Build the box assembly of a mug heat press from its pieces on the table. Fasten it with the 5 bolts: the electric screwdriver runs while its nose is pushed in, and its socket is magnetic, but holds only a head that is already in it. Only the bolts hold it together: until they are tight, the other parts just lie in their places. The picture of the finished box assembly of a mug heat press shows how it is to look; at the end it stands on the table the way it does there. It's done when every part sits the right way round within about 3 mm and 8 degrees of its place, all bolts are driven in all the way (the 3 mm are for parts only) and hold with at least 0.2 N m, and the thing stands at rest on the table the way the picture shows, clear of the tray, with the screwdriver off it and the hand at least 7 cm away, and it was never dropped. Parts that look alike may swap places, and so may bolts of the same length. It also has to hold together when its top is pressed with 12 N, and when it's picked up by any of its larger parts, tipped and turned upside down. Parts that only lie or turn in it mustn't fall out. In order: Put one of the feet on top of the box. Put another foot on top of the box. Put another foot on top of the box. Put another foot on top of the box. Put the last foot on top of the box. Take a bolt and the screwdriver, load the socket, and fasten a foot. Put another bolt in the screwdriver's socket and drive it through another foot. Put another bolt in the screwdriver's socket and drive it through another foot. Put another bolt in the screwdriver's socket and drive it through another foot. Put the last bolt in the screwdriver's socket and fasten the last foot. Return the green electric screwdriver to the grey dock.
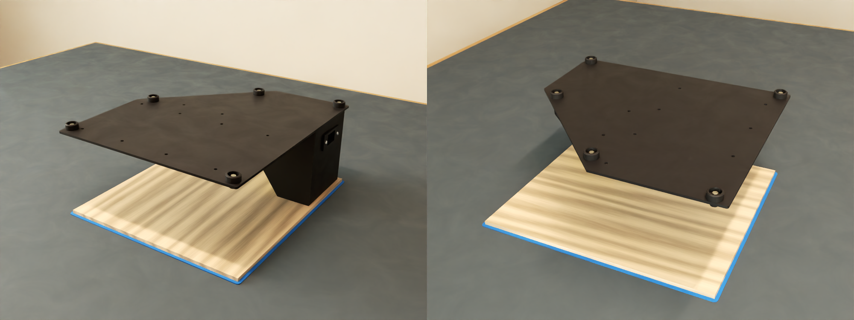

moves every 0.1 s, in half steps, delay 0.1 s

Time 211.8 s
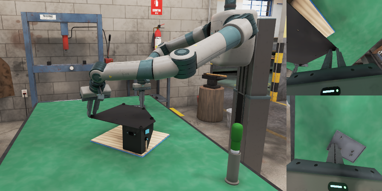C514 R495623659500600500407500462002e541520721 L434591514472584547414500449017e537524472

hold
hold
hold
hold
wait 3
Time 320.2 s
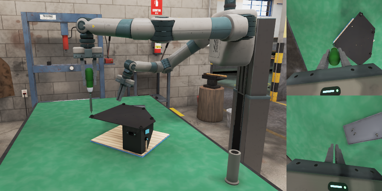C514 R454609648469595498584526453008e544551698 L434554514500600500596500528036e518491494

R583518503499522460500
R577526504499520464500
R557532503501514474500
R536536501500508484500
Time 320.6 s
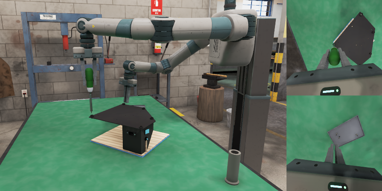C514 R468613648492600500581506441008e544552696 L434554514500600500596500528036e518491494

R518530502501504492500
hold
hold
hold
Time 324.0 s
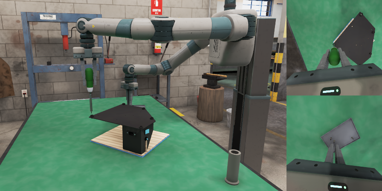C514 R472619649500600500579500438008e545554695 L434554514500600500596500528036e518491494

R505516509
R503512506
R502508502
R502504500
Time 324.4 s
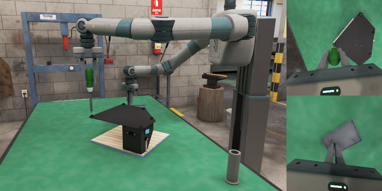C514 R473622651500600500579500438008e546555696 L434554514500600500596500528036e518491494

R502504500
hold
hold
R502498500500500500492
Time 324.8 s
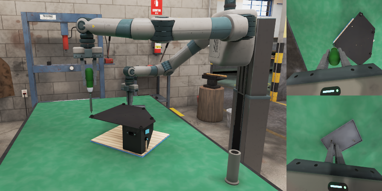C514 R473623651500600500579500438008e546555695 L434554514500600500596500528036e518491494

hold
hold
hold
hold
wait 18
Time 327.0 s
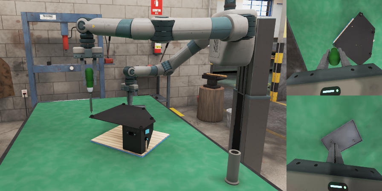C514 R473623651500600500579500438002e546555695 L434554514500600500596500528036e518491494

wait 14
L506496497
L509498491
L511502489
L509506491e500500500
Re497500494 L507508493
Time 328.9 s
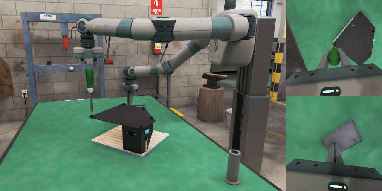C514 R473623651500600500579500438002e546555695 L435555512500600500596500528036e518491493

L503508496e497502510
L504502499
hold
L504500499
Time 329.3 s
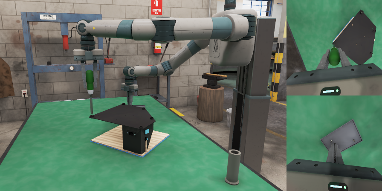C514 R473623651500600500579500438002e546555695 L435557512500600500596500528036e519491492

L504498501
L504500501
hold
hold
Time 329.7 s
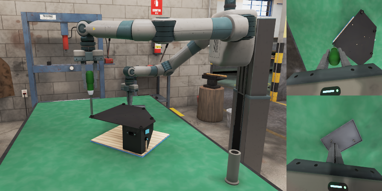C514 R473623651500600500579500438002e546555695 L435557512500600500596500528036e519492492

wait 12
L502498502
hold
L504500501
L504500499
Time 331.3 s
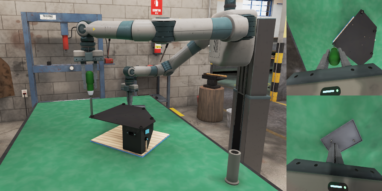C514 R473623651500600500579500438002e546555695 L435558512500600500596500528036e519492492

hold
L504498499
L504498501
hold
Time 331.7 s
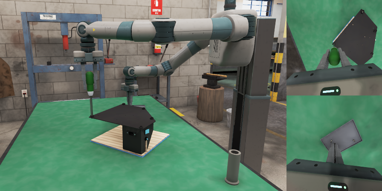C514 R473623651500600500579500438002e546555695 L435558512500600500596500528036e519492492

L504498499
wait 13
L504500501
L504502501
L504506501
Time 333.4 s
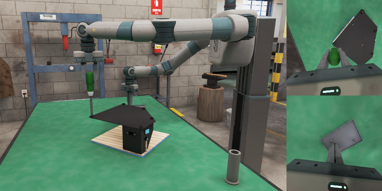C514 R473623651500600500579500438002e546555695 L435558512500600500596500528036e519492492

L504508499
hold
hold
hold
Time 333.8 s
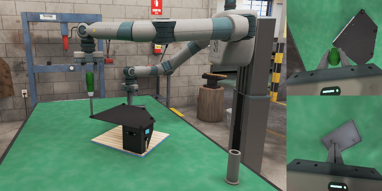C514 R473623651500600500579500438002e546555695 L435559512500600500596500528036e519493492

hold
L504506499
hold
hold
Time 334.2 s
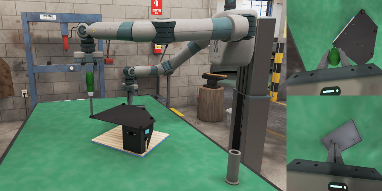C514 R473623651500600500579500438002e546555695 L435559512500600500596500528036e519493492

hold
hold
hold
hold
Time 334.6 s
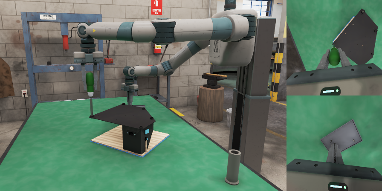C514 R473623651500600500579500438002e546555695 L435559512500600500596500528036e519493492

hold
L504506499
hold
hold
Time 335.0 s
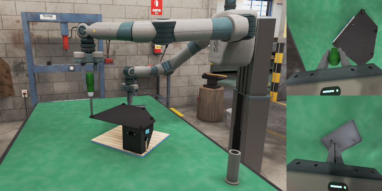C514 R473623651500600500579500438002e546555695 L435559512500600500596500528036e519493492

hold
hold
hold
hold
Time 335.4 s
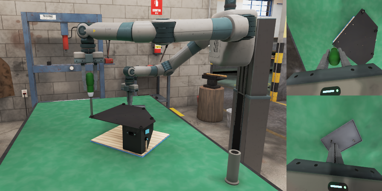C514 R473623651500600500579500438002e546555695 L435559512500600500596500528036e519493492

L504506499
hold
hold
hold
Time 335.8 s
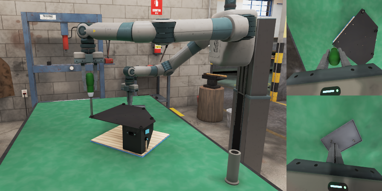C514 R473623651500600500579500438002e546555695 L435560512500600500596500528036e519493492

hold
L504506499
hold
hold
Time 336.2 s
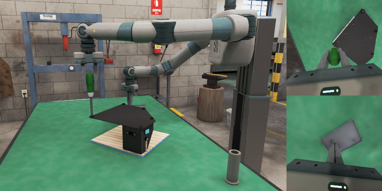C514 R473623651500600500579500438002e546555695 L435560512500600500596500528036e519493492

hold
L504506499
hold
hold
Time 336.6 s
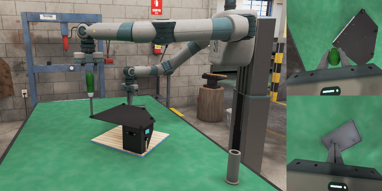C514 R473623651500600500579500438002e546555695 L435560512500600500596500528036e519493492

hold
hold
hold
hold
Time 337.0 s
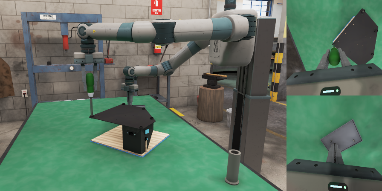C514 R473623651500600500579500438002e546555695 L435560512500600500596500528036e519493492

hold
hold
hold
hold
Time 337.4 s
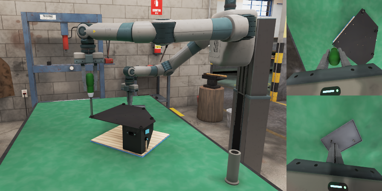C514 R473623651500600500579500438002e546555695 L435560512500600500596500528036e519493492

hold
hold
L504504499500502500500
L504502499
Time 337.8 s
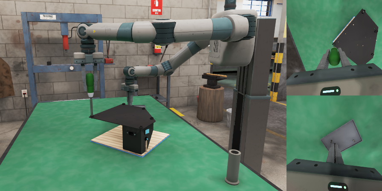C514 R473623651500600500579500438002e546555695 L435560512500600500596500528036e519493492

L504500499
L504498499
L504496499
hold
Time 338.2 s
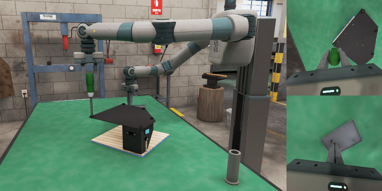C514 R473623651500600500579500438002e546555695 L435560512500600500596500528036e519493492

hold
hold
hold
hold
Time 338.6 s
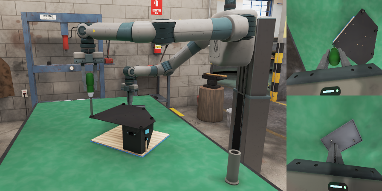C514 R473623651500600500579500438002e546555695 L435559512500600500596500528036e519493492

hold
hold
hold
hold
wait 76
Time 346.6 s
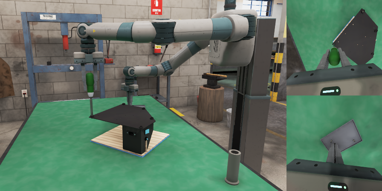C514 R473623651500600500579500438002e546555695 L435559512500600500596500528036e519493492

hold
hold
hold
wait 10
R502484500 L504486499
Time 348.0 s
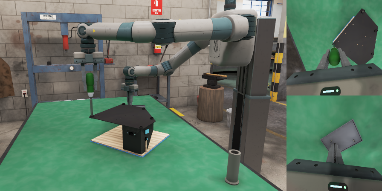C514 R473623651500600500579500438002e546555695 L435559512500600500596500528036e519493492

R504462498 L504470499
R506430487495506495500 L513448510
R510402470490514487500 L528430527500498500500
R515394458485522480500e458460483 L545432549500496500500
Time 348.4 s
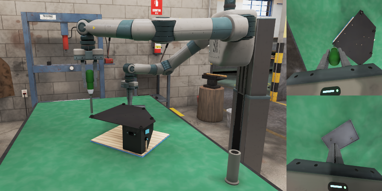C514 R473616650501600499577498437002e545554696 L435554512500600500596500528036e519491491

R519400447483526474500e450448484 L555442564500494500500
R523410447482530470500e448438491 L560454571500492500500
R525418446483530466500e451438492 L564462574502490498500
R528422450485532466500e455438496 L564464576502490498500
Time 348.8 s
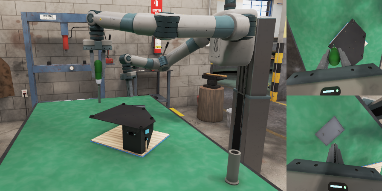C514 R476599641515598488564481426002e538546695 L444545523499600500595501531036e521488486

R530426452485530466500e459442497 L564464576502488498500
R535430455487530465500e466444500 L565464578500488498500
R537436457489530465500e470448500 L567464578500488500500
R537440459493530465500e474450499 L567464578500488500500
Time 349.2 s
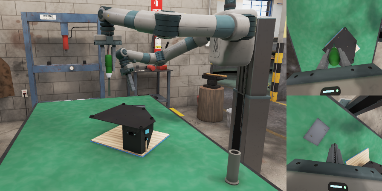C514 R481586632532592476544463418002e531536695 L455539536499600500592501538036e522486484

R537446461493530465500e476452501 L565466578502486500500e492486519
R540450463495530462500e480456501 L565468578502486498500
R542454466497530462500 L567472578502486498500e489480526
R542458468497528462500 L567476580502486498500e489468528
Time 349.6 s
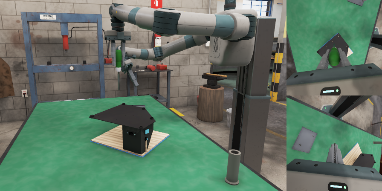C514 R488577625546582466519454413002e528527696 L466534550499600500589501546036e521484486

R544464468499526462500 L567480580500486498500
R545470470499526462500 L569482582500486498500
R545476472501526462500 L569486582500486500500e485488540
R545484476501526460500 L567490580502486500500
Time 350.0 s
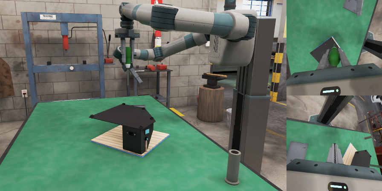C514 R495571620557570457493452413002e528528696 L478531564500600500585501553036e519479490

R545486476503524459500 L567492580502486500500
R543492476505524459500 L569496578502486498500
R542496478505522461500 L569498578500486500500
R542504480505522461500 L569502578500486500500
